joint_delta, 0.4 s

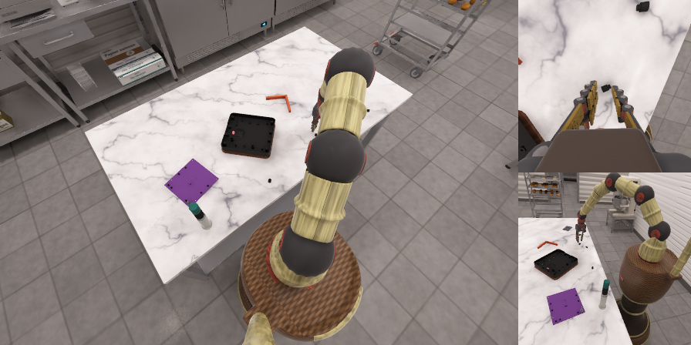R joints 54 43 28 71 -6 28 23, 438 -585 59, 5 -16 -99, -95 -32 0, 30. Torso joints 269. Base. Camera 28 143 983, 38 -30 -88, -62 -78 0

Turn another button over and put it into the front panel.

R486506501482448532737500
